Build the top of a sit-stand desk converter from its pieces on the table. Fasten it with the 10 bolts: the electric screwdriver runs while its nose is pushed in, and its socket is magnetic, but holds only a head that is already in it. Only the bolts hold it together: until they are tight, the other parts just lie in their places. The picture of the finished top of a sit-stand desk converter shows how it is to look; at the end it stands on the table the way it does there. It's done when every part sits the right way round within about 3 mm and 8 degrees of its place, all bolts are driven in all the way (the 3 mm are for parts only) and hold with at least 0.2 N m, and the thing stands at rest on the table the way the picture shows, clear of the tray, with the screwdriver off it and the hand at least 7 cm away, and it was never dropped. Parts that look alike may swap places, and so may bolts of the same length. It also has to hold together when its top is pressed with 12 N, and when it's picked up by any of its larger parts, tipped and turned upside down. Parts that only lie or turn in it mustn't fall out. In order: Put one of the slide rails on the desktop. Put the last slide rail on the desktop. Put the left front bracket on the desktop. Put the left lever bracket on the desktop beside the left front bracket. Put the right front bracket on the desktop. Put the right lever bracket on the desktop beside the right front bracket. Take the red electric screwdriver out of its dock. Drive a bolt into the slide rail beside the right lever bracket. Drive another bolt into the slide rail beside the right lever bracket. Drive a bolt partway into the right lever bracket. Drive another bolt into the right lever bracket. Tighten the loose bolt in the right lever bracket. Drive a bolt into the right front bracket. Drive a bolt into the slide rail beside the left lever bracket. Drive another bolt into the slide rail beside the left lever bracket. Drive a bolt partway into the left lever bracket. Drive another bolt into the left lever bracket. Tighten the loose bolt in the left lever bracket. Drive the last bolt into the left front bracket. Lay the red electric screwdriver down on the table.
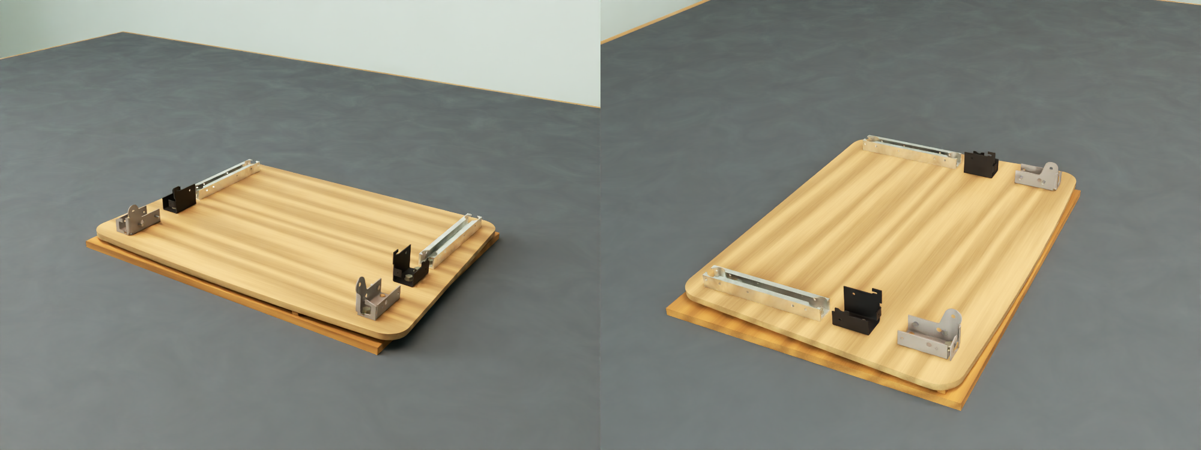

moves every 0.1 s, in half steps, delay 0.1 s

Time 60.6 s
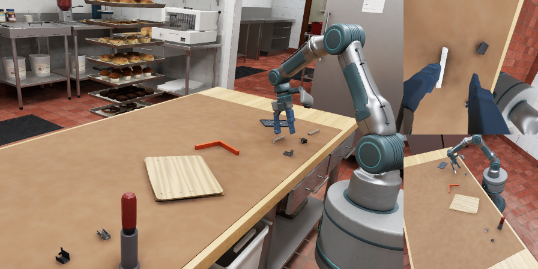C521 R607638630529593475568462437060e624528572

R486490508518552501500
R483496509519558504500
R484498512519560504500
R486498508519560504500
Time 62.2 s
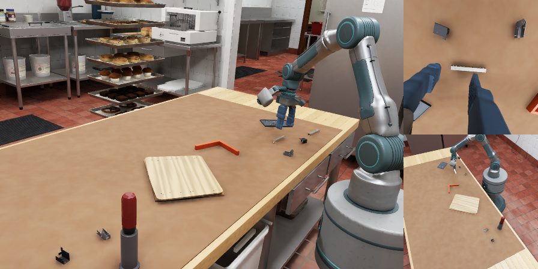C521 R595637640489599499418490443060e632522565

R484496512503564515500
R485496510501564514500
R486496513500566516500
R485496510499566518500
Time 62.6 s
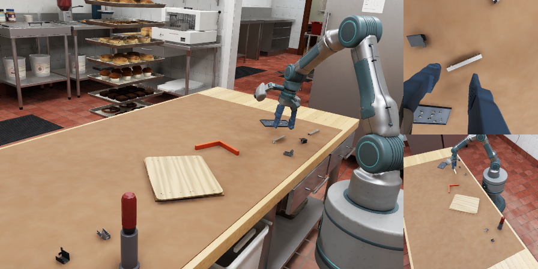C521 R591637643481598507402482488060e633521564

R487496511499564518500
R486496513497564517500
R484496512496560519500
R485498510497556517500
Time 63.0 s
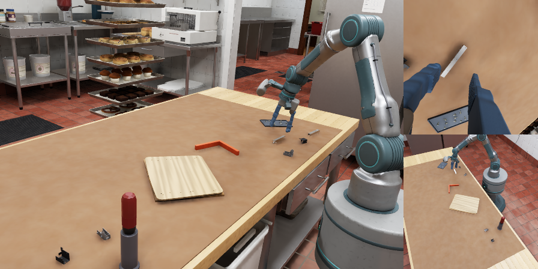C521 R588637646475595517411471535060e633520562

R493502505499540513500
R496504500501522507500
R498502499501508503500
R499500497
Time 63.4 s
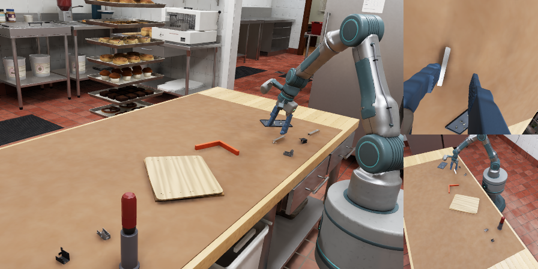C521 R586637648472593524429464560060e633519562

R501498498500500500500
hold
hold
hold
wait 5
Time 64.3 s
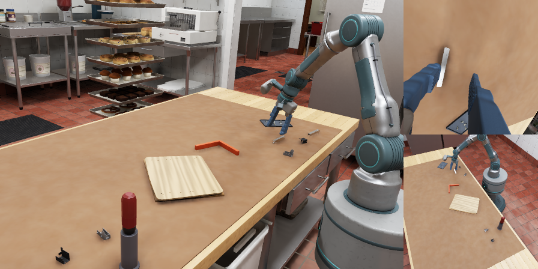C521 R586638648472593524430464561060e633520562

R502504497
R504516497
R505526498
R503530499
R498528499
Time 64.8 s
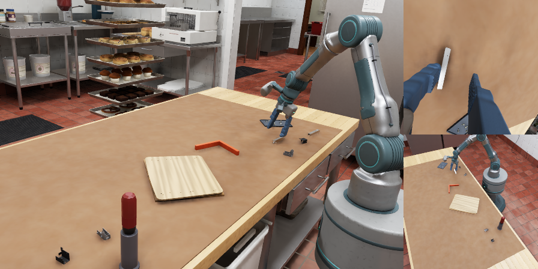C521 R586641648472593524430463561060e632521564

R495520502
R495510502
R493504505
R488498509
